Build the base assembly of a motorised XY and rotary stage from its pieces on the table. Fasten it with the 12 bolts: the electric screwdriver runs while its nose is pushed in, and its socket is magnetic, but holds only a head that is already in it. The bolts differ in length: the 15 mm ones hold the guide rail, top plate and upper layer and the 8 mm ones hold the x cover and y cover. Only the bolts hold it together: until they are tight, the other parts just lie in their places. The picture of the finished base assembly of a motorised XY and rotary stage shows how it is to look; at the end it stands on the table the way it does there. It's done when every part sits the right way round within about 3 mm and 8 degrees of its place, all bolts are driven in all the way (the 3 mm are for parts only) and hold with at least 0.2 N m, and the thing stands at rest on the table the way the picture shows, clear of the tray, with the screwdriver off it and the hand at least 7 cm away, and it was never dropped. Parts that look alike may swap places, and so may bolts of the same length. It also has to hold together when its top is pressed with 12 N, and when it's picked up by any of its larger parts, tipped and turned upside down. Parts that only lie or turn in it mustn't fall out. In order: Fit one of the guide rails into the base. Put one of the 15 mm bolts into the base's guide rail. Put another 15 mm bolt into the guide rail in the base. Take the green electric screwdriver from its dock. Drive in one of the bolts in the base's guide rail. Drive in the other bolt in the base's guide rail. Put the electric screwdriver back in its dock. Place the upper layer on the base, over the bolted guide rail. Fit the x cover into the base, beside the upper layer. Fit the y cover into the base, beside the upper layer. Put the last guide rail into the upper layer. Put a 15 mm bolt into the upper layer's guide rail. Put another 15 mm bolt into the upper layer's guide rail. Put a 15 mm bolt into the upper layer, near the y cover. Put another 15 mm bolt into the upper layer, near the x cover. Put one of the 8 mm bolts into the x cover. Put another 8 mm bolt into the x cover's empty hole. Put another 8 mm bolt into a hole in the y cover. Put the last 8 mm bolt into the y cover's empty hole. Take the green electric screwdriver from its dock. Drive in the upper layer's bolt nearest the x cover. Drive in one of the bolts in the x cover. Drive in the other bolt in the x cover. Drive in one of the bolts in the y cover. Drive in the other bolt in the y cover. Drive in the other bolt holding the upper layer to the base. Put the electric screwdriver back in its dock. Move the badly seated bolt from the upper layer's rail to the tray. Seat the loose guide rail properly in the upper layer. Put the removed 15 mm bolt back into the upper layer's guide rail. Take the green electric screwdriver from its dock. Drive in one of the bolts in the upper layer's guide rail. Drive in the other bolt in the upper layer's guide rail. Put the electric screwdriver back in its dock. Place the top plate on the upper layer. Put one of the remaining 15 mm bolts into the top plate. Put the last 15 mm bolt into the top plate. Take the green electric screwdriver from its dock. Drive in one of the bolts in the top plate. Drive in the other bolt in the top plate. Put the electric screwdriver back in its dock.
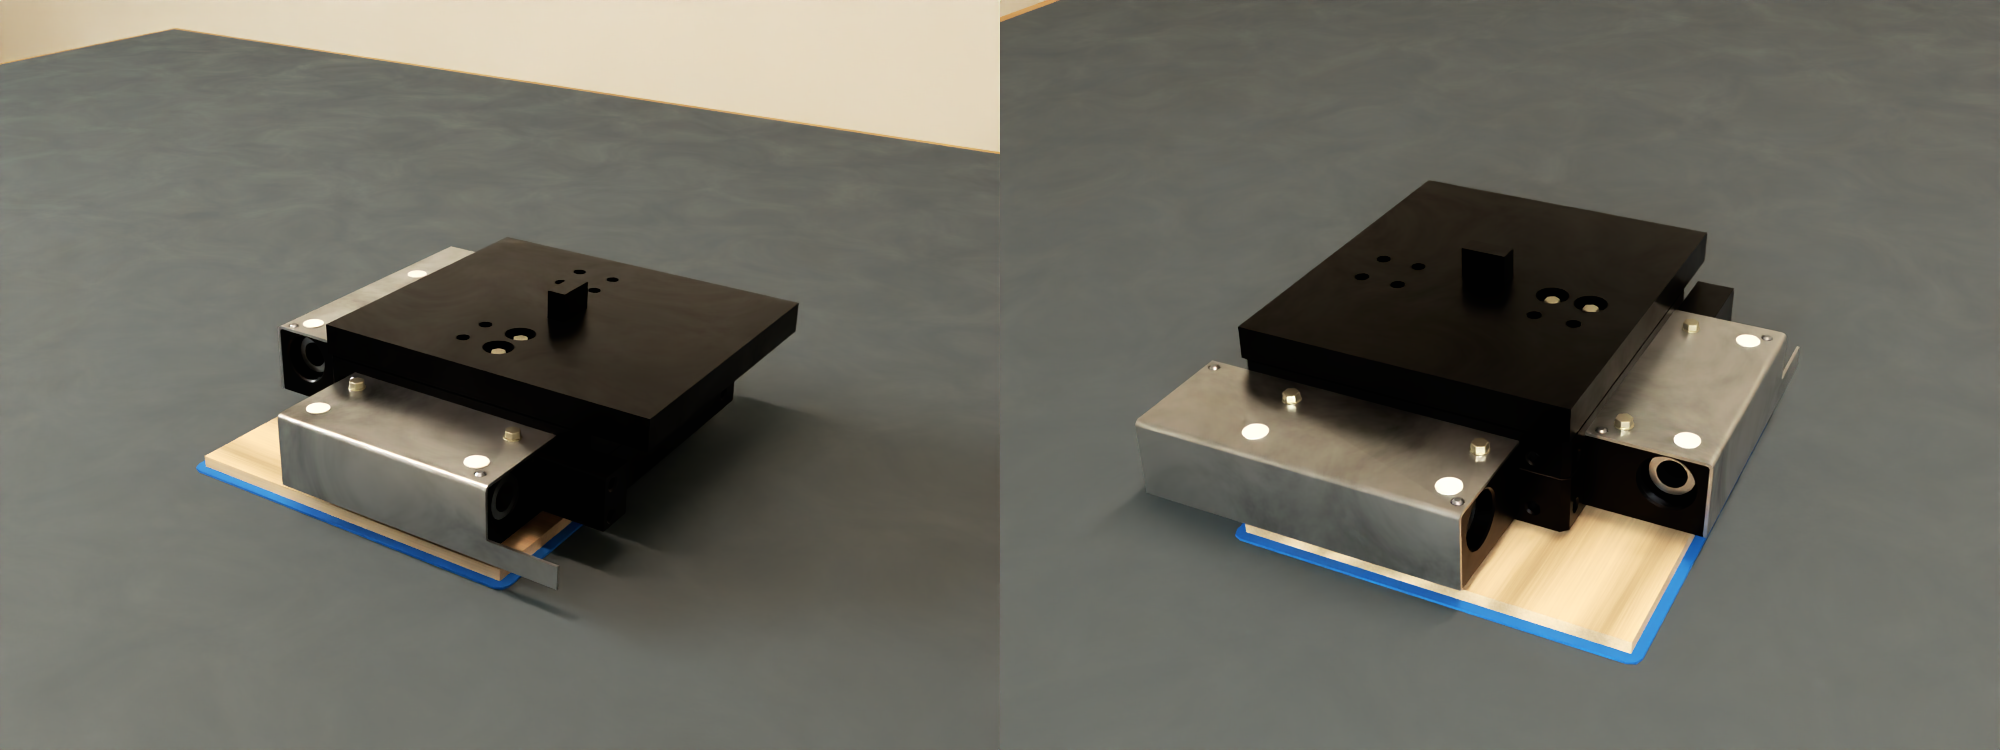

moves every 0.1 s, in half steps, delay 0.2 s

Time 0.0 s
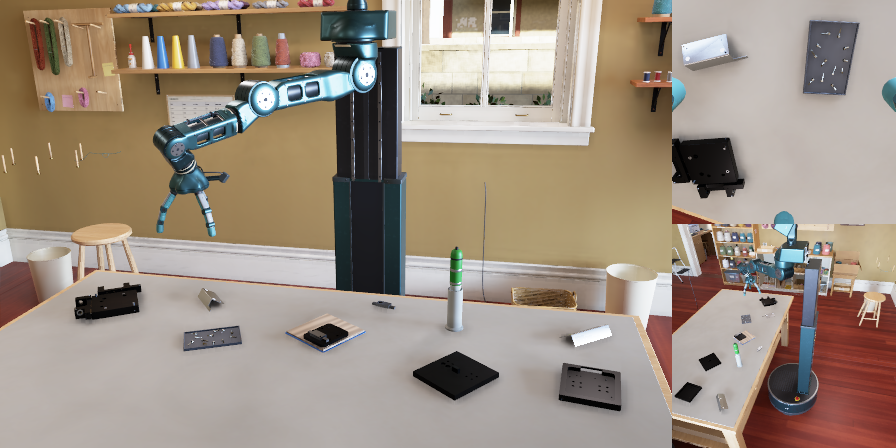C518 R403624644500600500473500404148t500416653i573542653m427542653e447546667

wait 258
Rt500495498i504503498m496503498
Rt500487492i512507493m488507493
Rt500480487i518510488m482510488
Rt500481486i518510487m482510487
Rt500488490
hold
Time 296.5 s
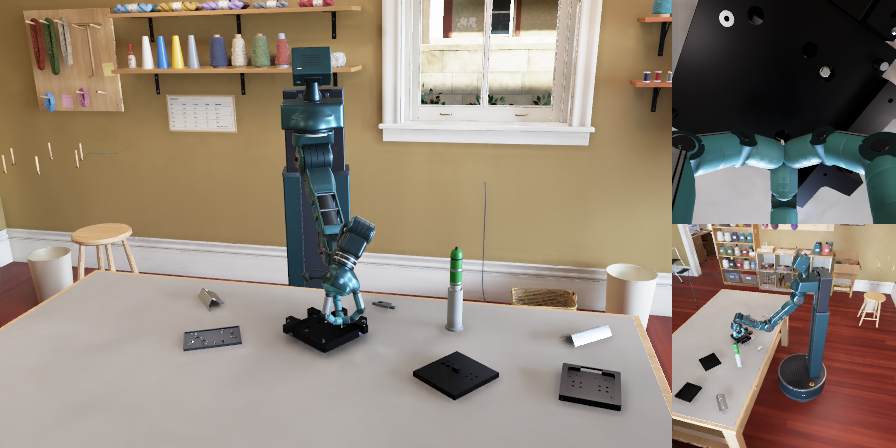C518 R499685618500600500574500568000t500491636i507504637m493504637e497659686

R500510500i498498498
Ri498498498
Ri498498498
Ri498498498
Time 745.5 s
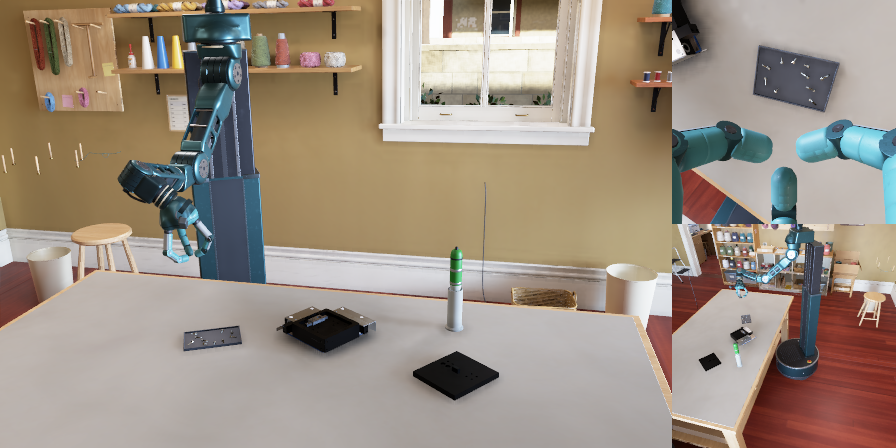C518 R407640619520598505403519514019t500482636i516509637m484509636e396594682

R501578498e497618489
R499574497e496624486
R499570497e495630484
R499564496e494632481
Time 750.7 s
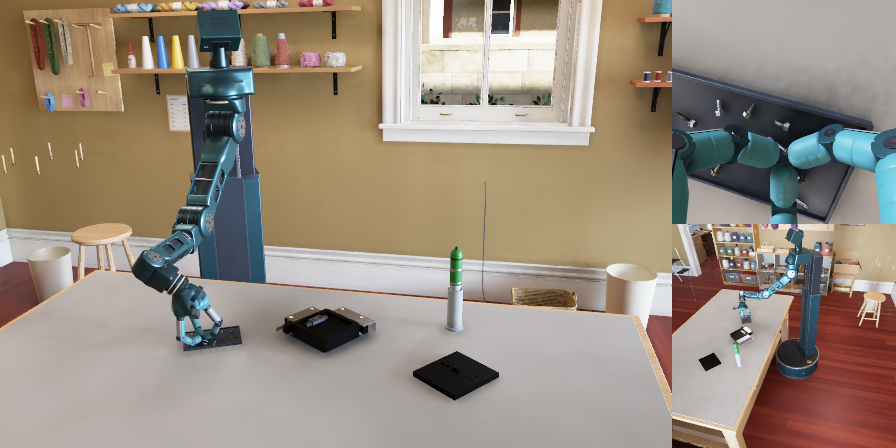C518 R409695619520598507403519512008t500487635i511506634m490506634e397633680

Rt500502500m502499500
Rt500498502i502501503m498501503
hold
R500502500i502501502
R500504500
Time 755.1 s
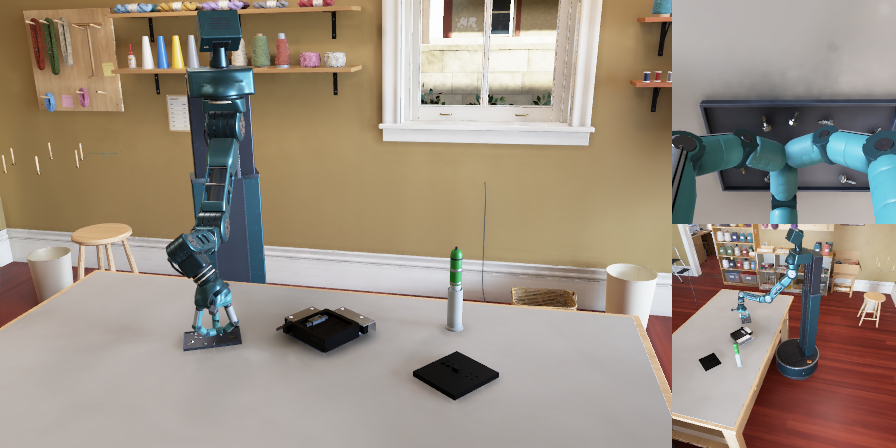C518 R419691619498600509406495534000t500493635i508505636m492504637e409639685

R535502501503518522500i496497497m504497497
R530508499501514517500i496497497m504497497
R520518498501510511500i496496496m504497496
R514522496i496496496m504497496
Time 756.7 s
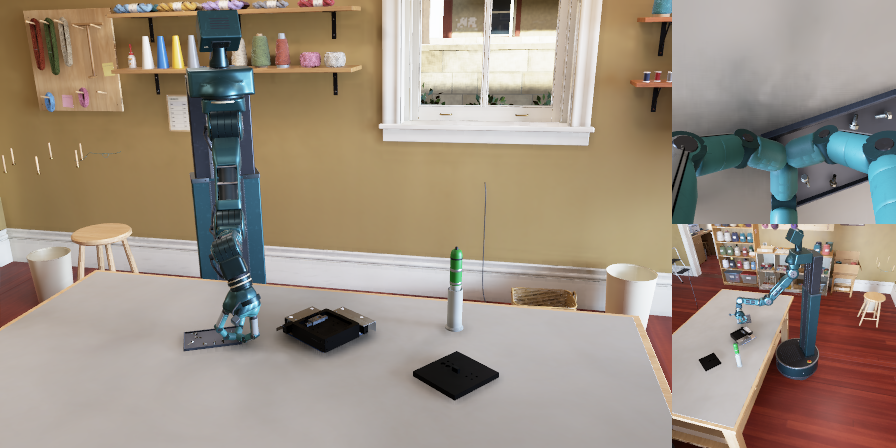C518 R431694617480597513418476552000t500493635i508505637m492505637e420639684

R503498497490500484500i496496497m504496497
R503500499490500486500t500502498i496496496m504496497
R505500497490500486500i496496496m503496497
R505500497492500487500i496496497m503497497
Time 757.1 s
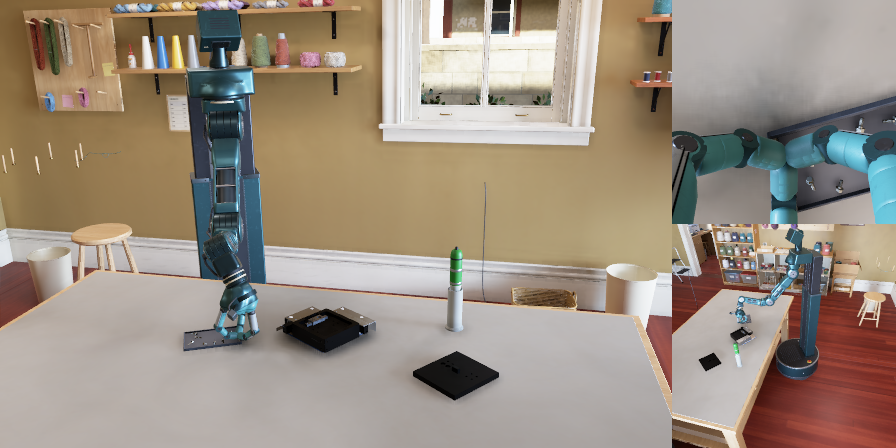C518 R432693617490599506416488554001t500493636i508505636m492504637e417642688

R506500496495500490500i496496497m503497498
R505500497497500495500i497497497m504498497
R503500499499500497500i497497497
Ri497497498
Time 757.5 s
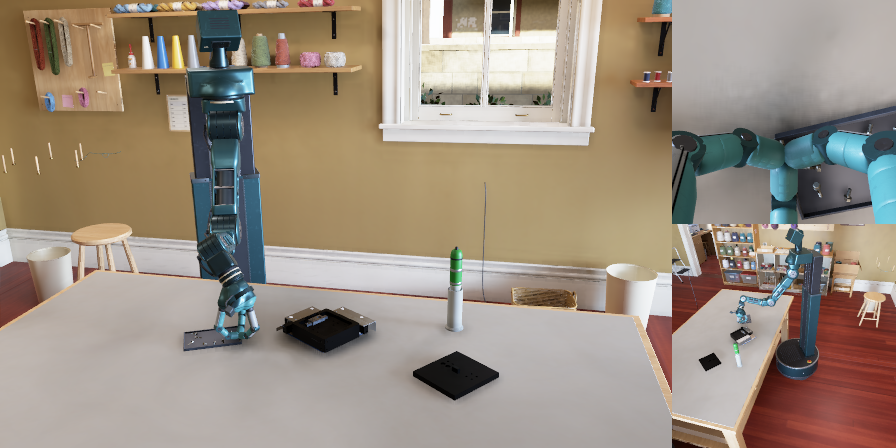C518 R433693616499600501416499554001t500492636i508505636m493504636e415644690

Ri497497498
Ri497497498
Rt500504497i497497498m503497498
Rt500503497i498497499m502498499
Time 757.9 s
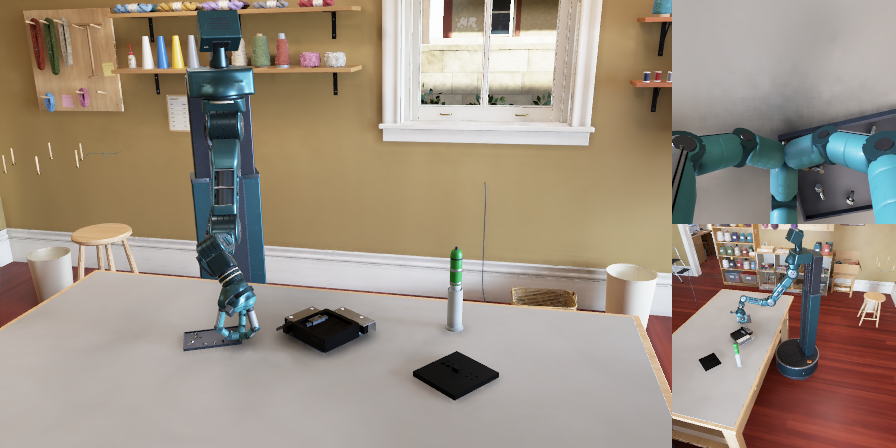C518 R434693616500600500416500554001t500492636i508505636m493504636e415644691

Ri499498499m502498499
Rt500502498i499498500m501499500
Ri500498500
Ri500499500m500499500
Rt500501499i500499500m500499500
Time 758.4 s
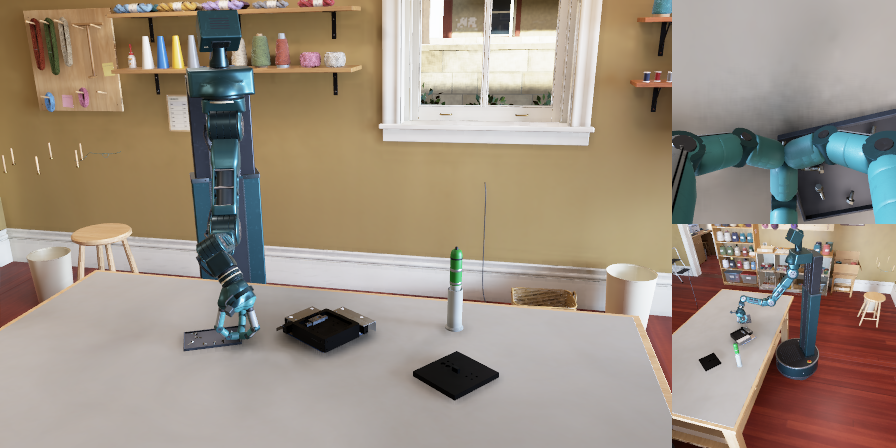C518 R434693616500600500416500554001t500492636i508505636m493504636e415644691

hold
Rt500499500
Ri501501500m499501500
Rt500499500i501500500m499500500
Rt500498500i501501500m499501500
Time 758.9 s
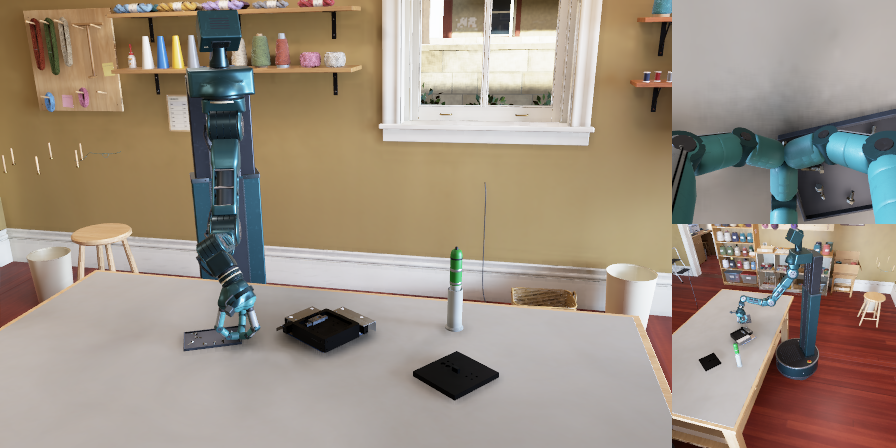C518 R434693616500600500416500554001t500491636i508505636m493504636e415644691

Rt500497500i501501500m498501500
Rt500498500
hold
hold
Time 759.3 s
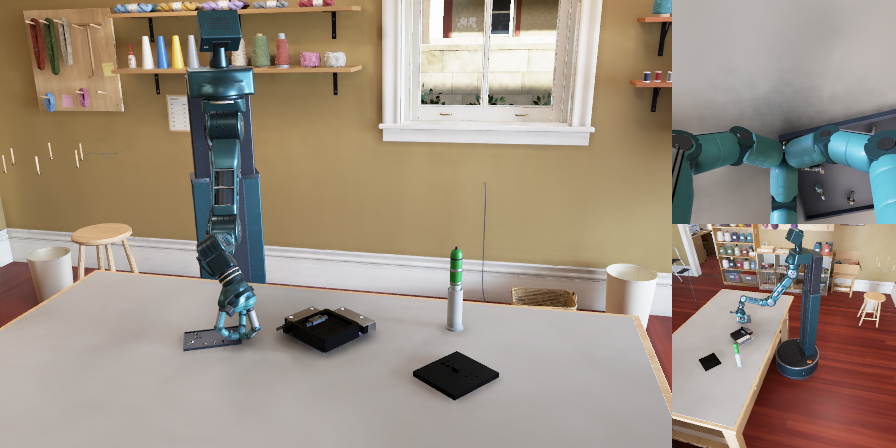C518 R434693616500600500416500554004t500489636i509505636m491505636e415644691

hold
hold
hold
hold
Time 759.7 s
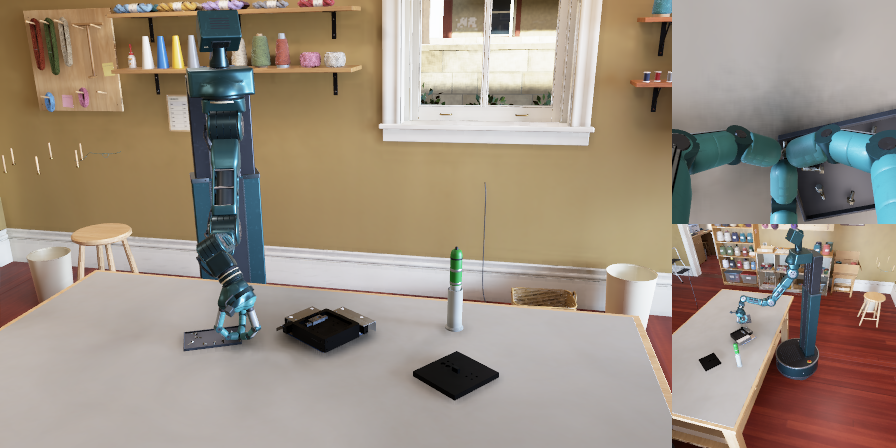C518 R434693616500600500416500554006t500488637i510506636m490506636e415644691

hold
R500502500
R500504500
hold
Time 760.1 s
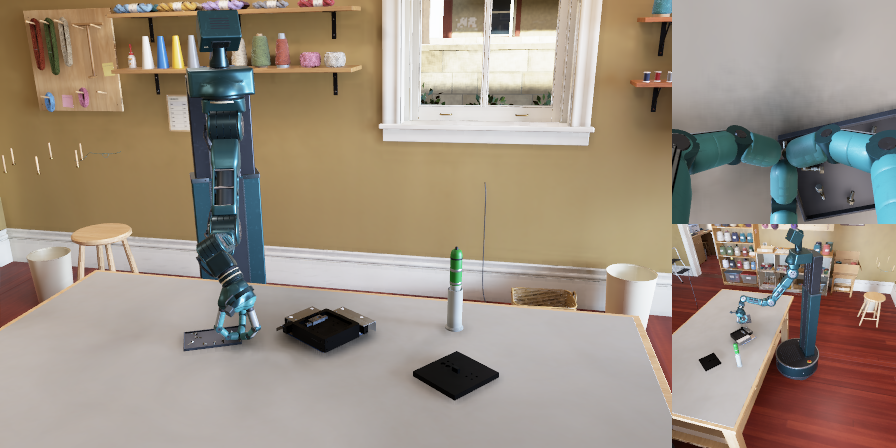C518 R434693616500600500416500554006t500488637i510506636m490506636e415644691

R502504501
Ri501501501
Ri502501502
hold
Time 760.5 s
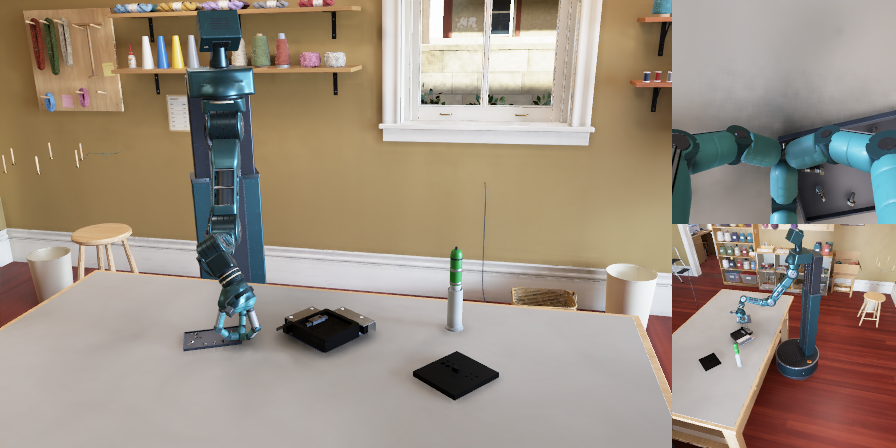C518 R434693616500600500416500554005t500488637i509505635m490506636e415644691

Ri502501503
Rt500502500m501499500
Rt500505500i502501502m504498500
Rt500505500
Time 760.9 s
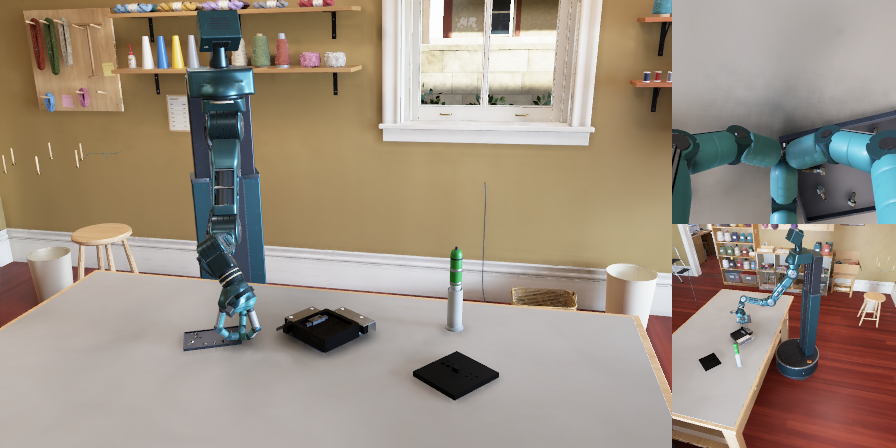C518 R434693616500600500416500554006t500488636i509505635m490506636e415644691

Rt500505500m504498500
Rt500500499i499500500m501499499
Rt500501498i496498498m503498497
Rt500502497i495497497
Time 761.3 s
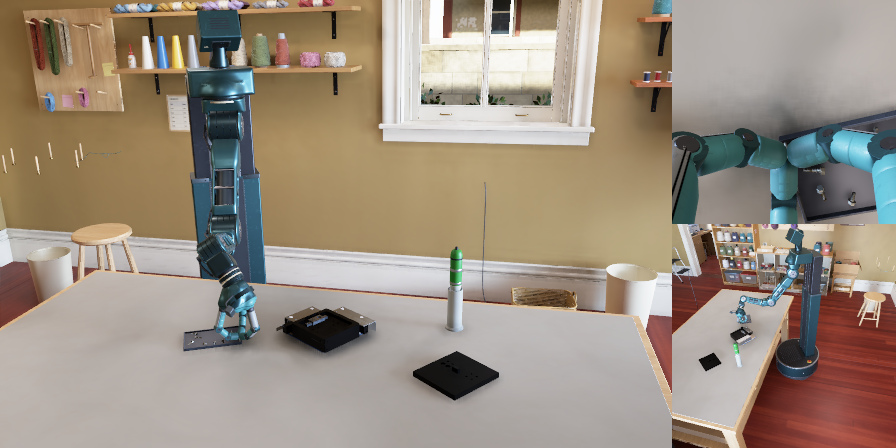C518 R434693616500600500416500554001t500493637i510506636m493504637e415644691

hold
hold
R499500502t500502499i497498499
R497498501
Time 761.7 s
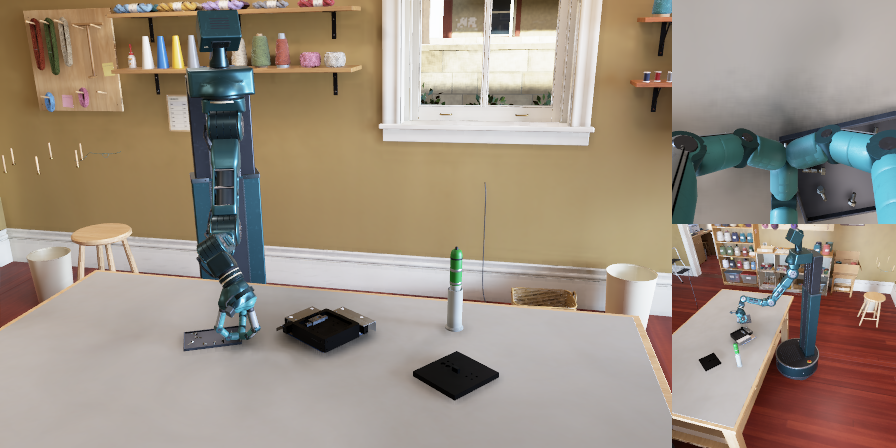C518 R434693616500600500416500554001t500493636i509505635m493504636e415644691

R497494501i496498498
R497488501
R496486501
R496488501
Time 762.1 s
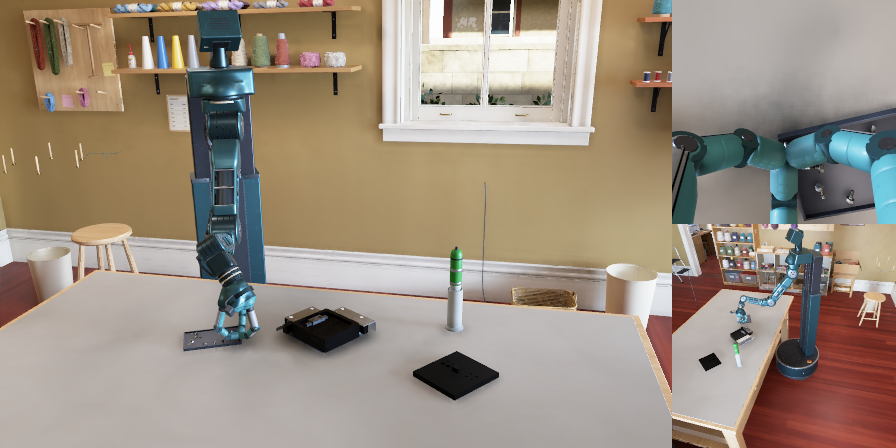C518 R434693616500600500416500554001t500493636i509505635m493504636e415644691

R497492501m503499498
Rm503499498
Rm503499498
Rm503499498
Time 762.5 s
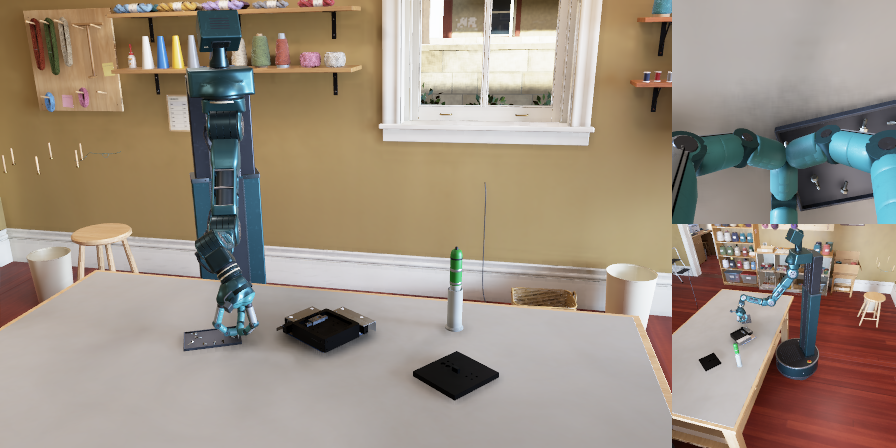C518 R433690616500600500416500554001t500493636i509505635m493504636e415644691

Rm503499498
Rm503499498
Rm503499498
R500498500m503499498
R500488500m503499498
R502472501t500501499i497498498m503500498
R522462505500498500500i498498498m502500499
R549460510500492500500m501500499
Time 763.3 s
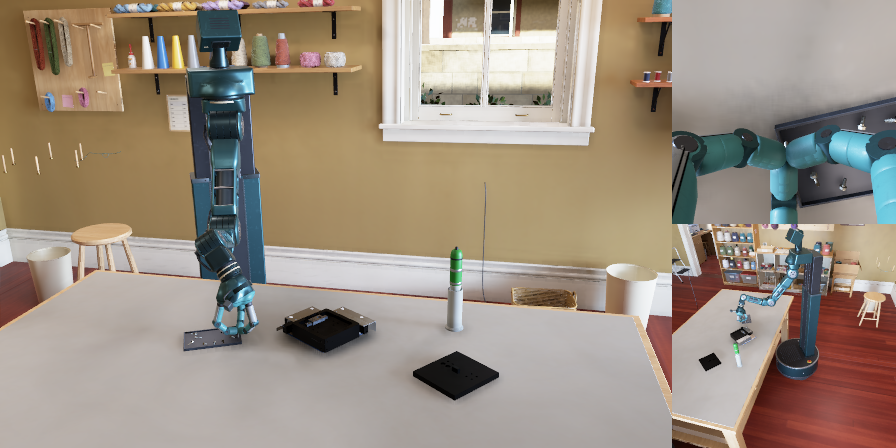C518 R433689616500600500416500554001t500493636i509505635m493504636e415644691

R575468516502488501500i498499499m501500500
R589476518502486501500m501501500
R595482518500486500500m501501500
R597484519501486498500i499499499m501501500
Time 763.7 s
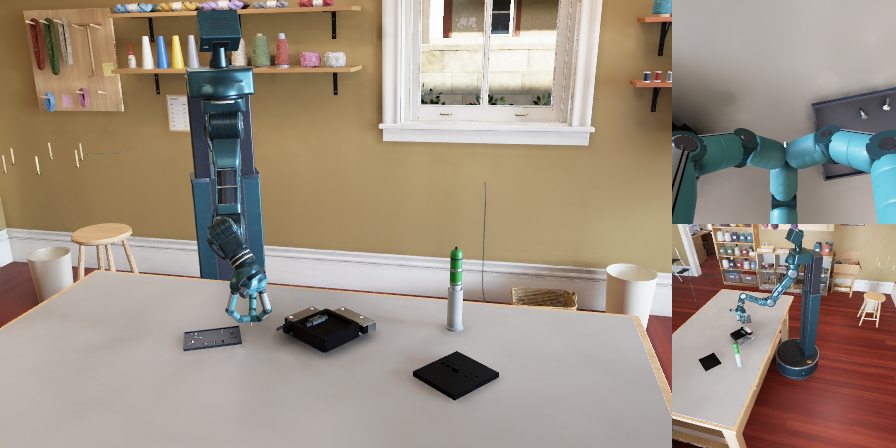C518 R444682619500600500413500549001t500492636i509505635m493504636e419643690

R597484519501486498500t500500499m501501500
R595484518501486498500m501501500
R593484518500486500500m501501500
R593486518500488500500t500501500m501501500
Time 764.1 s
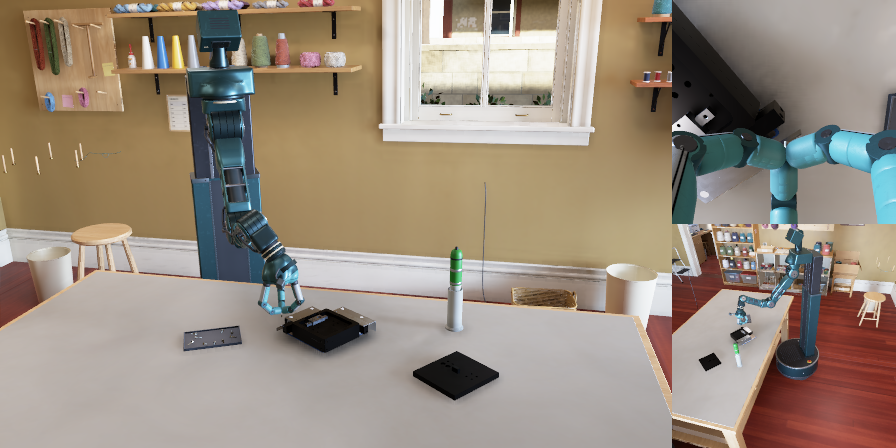C518 R463678623500600500408500540001t500492636i509505635m493504636e428641689

R581494516500488500500m500501500
R563506512501490498500m500501500
R539518509m501501500
R518526504i498499499
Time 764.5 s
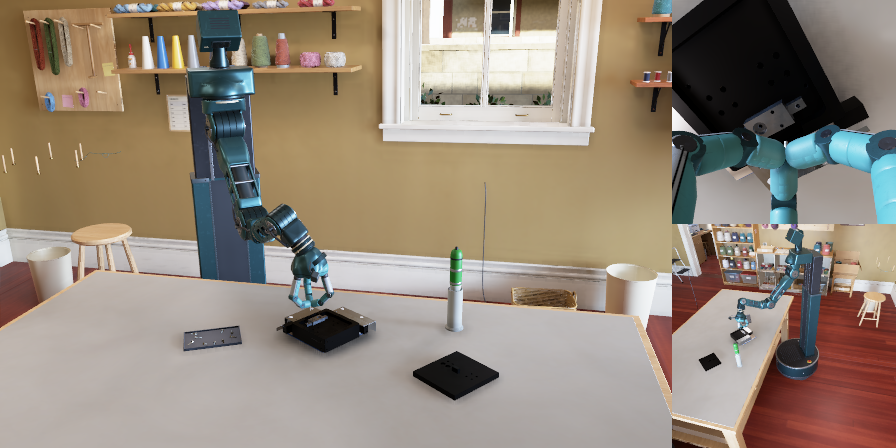C518 R481676626499600501405499532001t500492636i509505635m493504636e437638688

R504524501
Rm501500499
hold
hold
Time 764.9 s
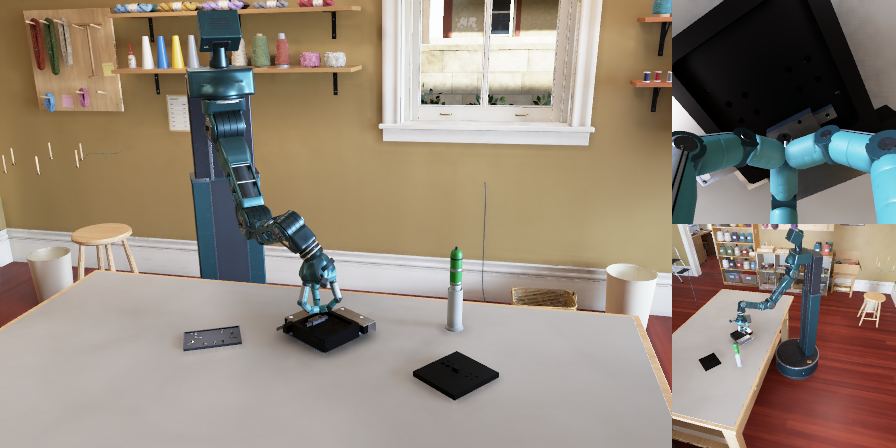C518 R485681627500600501405500531001t500492637i509505635m493504636e439638689

hold
hold
hold
hold
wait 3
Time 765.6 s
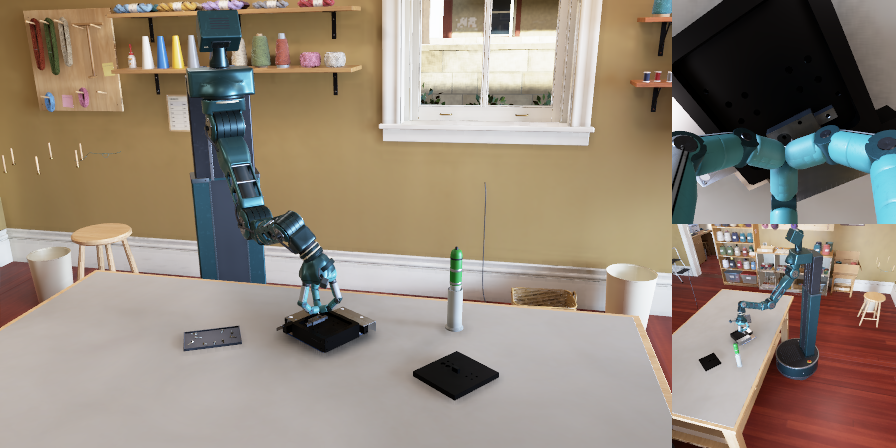C518 R485681627500600501405500530001t500492636i509505635m493504636e439638689

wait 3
R500502500m501500500
R500504500m501500500
R499506502m501500500
R499506502
R500506500m501500499
Rm501500499
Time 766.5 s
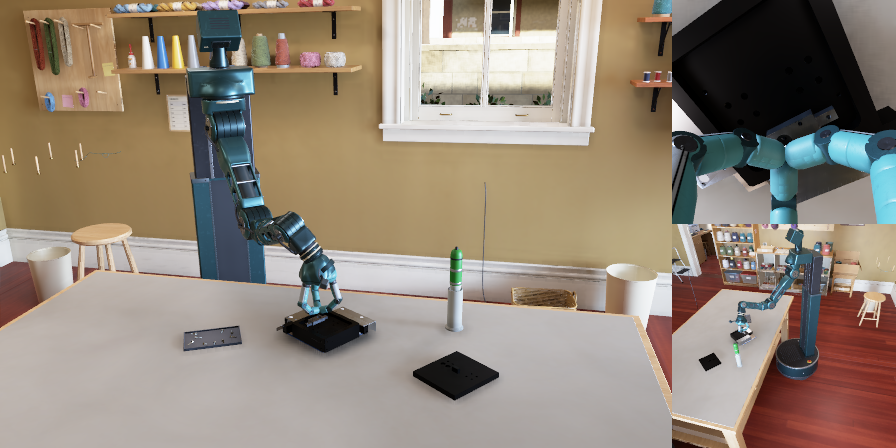C518 R485682627500600501405500531001t500492636i509505635m493504636e439638689

hold
hold
hold
hold
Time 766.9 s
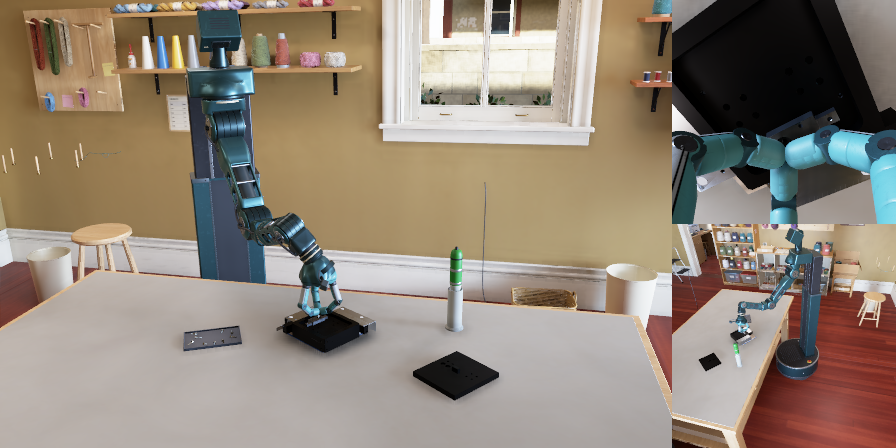C518 R485682627500600501405500530001t500492636i509505635m493504636e439638689

R501500503
hold
hold
hold
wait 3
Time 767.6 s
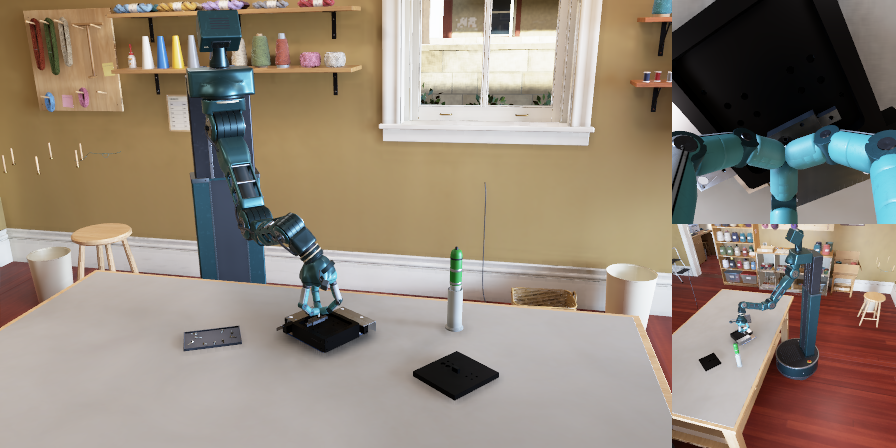C518 R485682627500600501405500530001t500492636i509505635m493504636e439638690

hold
R500504500
R500506500
R500506500
hold
Rm501500500
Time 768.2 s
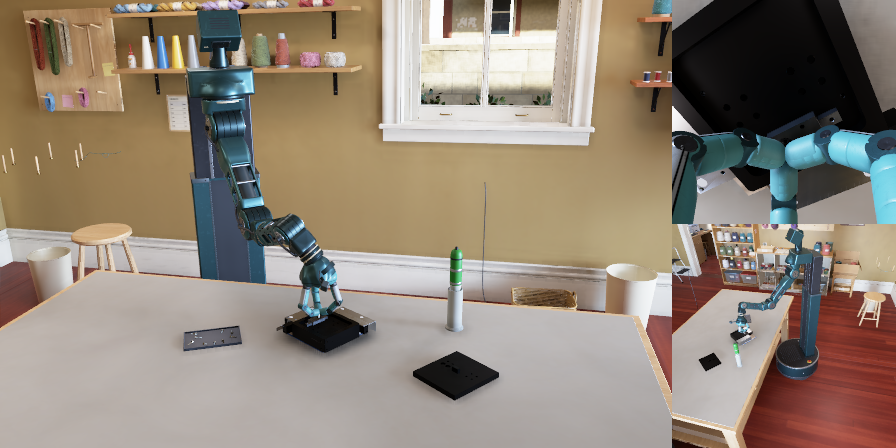C518 R485683627500600501405500531001t500492636i509505635m493504636e439638690

Rm501500500
Rm501500500
Rm501500500
Rm501500500
Rm501500500
R500498500m501500500
R500494500m501500500
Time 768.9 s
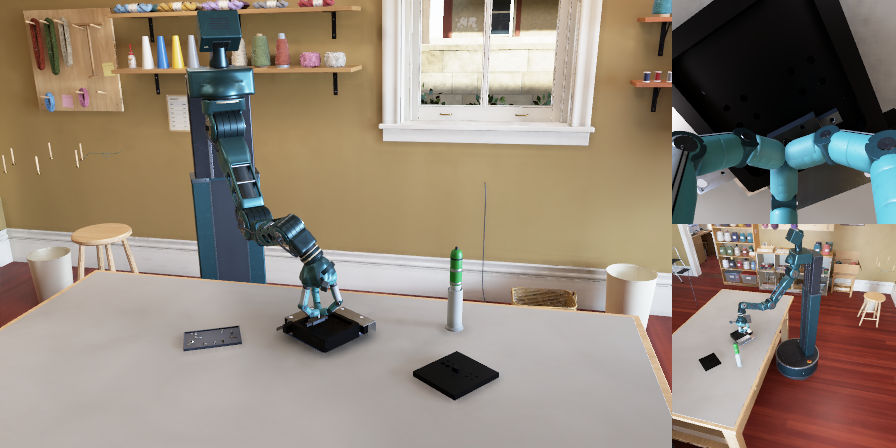C518 R485683627500600501405500530001t500492636i509505635m493504636e439638690

R500490500
R500488500t500501499
hold
R500496500
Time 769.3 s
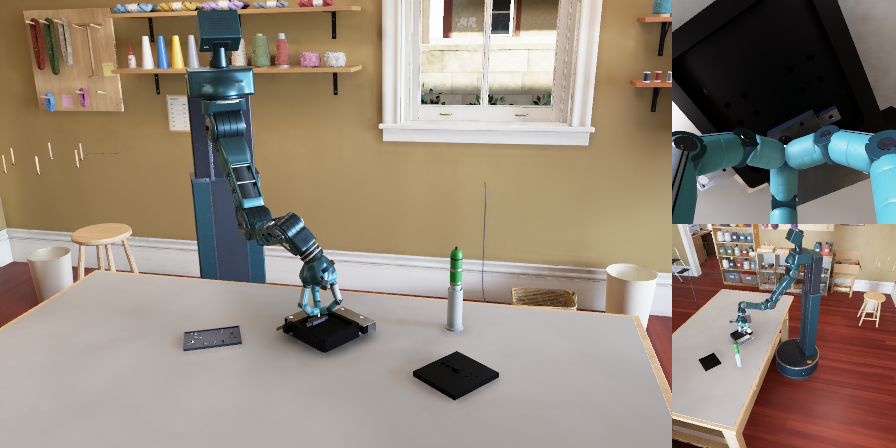C518 R485682627500600501405500530001t500492636i509505635m493504636e439638690

R500498500
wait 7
Rm501500499
Rm501500499
hold
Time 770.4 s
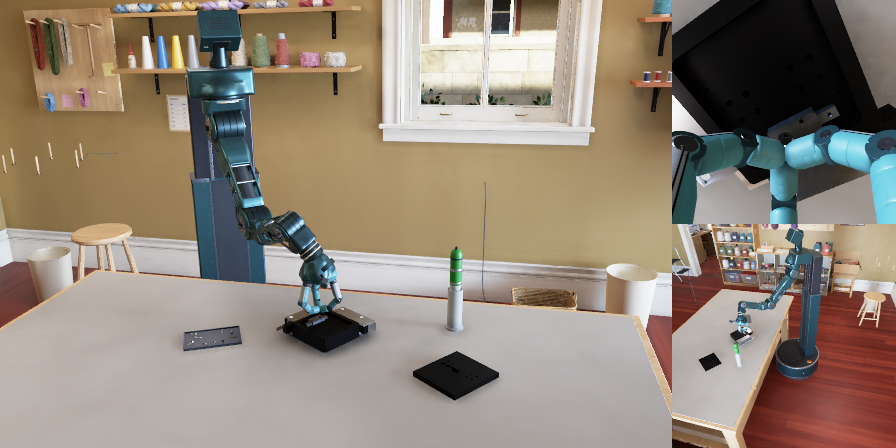C518 R485681627500600501405500530001t500492636i509505635m493504636e439638689

hold
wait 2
R500496500
R500492500
R500490500
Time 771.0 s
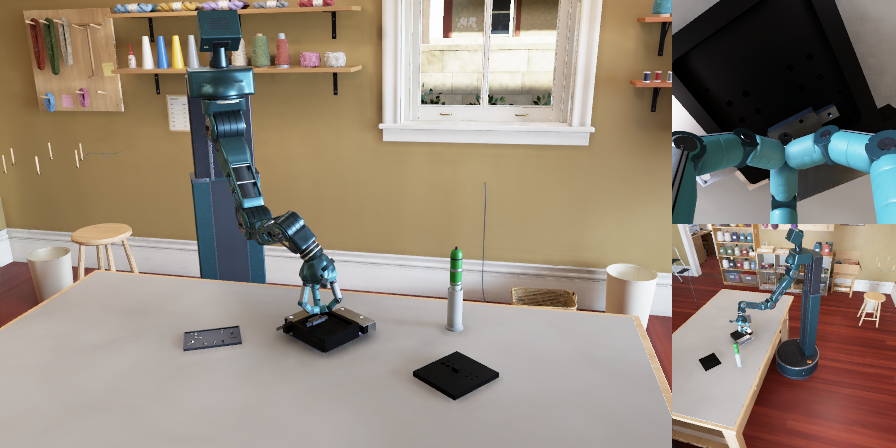C518 R485681627500600501405500530001t500492636i509505635m493504636e439638689

R500490500
R500490500
R501490498
hold
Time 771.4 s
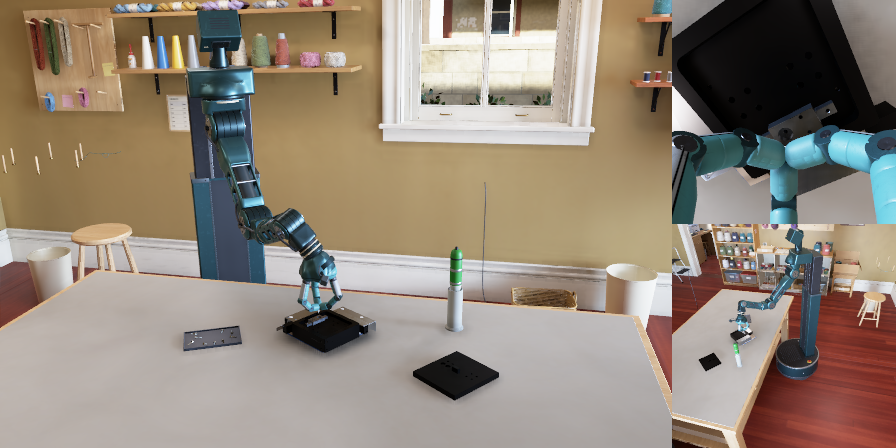C518 R485679627500600501405500530001t500492636i509505635m493504636e439638689

hold
hold
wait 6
R498494499t500502499i498499499m503499499
R496478501497500501500t500503498i497498498m504499498
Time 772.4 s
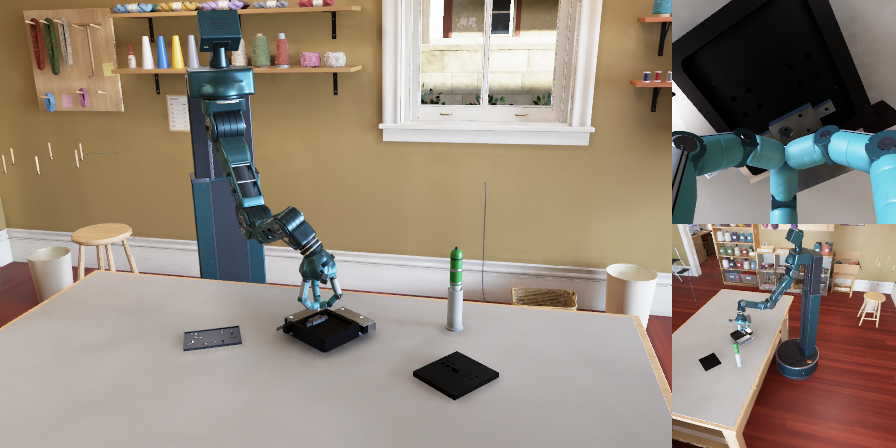C518 R485678627500600501405500530001t500492636i509505635m493504636e439637689

R485464499497502501500m504499498
R452476499499510502500i496498497m504499497
R415498497500518500500m504499497
R394514497500522500500m504499497
